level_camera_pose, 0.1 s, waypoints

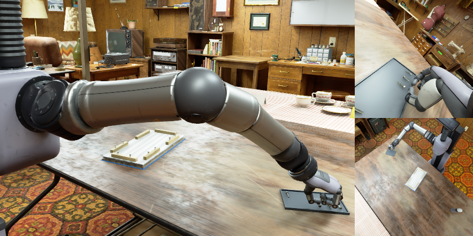R 352 421 724, 12 97 21, 97 -7 -23, 0, tips 14 30 91, 15 49 92, 6 37 63, -8 34 55. Base. Camera 438, 0 27 96, 100 -1 0
R588605431512597521597493477000t500500500i500500500m500500500r500500500 B500500500

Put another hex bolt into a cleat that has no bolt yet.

R588605431512597521597493476001i499500500
